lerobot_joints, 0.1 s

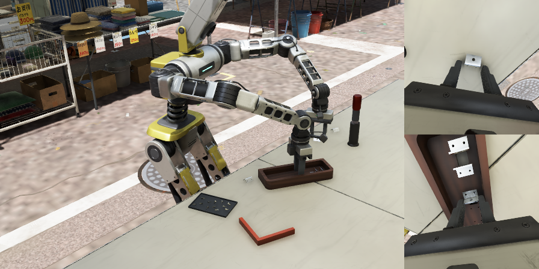R joints 93 7 -125 56 -66 64 -3, 553 -81 37, 0 -1 -100, 71 -70 0, 29. L joints 94 40 -125 80 -80 60 -47, 500 271 17, -1 0 -100, -99 -13 1, 42. Torso joints 368. Base. Camera 1095 -1502 930, -51 74 -43, 84 54 -6
{"right_j1.pos": 93.3, "right_j2.pos": 7.1, "right_j3.pos": -125.5, "right_j4.pos": 56.0, "right_j5.pos": -65.8, "right_j6.pos": 63.9, "right_j7.pos": -2.8, "right_grip.pos": 27, "left_j1.pos": 94.5, "left_j2.pos": 40.3, "left_j3.pos": -124.7, "left_j4.pos": 80.2, "left_j5.pos": -80.0, "left_j6.pos": 60.1, "left_j7.pos": -46.6, "left_grip.pos": 38, "t1.pos": 367.7, "forward.pos": 0.0, "left.pos": 0.0, "turn_left.pos": 0.0}

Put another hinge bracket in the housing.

{"right_j1.pos": 93.3, "right_j2.pos": 7.1, "right_j3.pos": -125.5, "right_j4.pos": 56.0, "right_j5.pos": -65.8, "right_j6.pos": 64.0, "right_j7.pos": -2.8, "right_grip.pos": 24, "left_j1.pos": 94.2, "left_j2.pos": 40.2, "left_j3.pos": -124.6, "left_j4.pos": 80.0, "left_j5.pos": -80.2, "left_j6.pos": 59.8, "left_j7.pos": -46.5, "left_grip.pos": 38, "t1.pos": 367.7, "forward.pos": 0.0, "left.pos": 0.0, "turn_left.pos": 0.0}
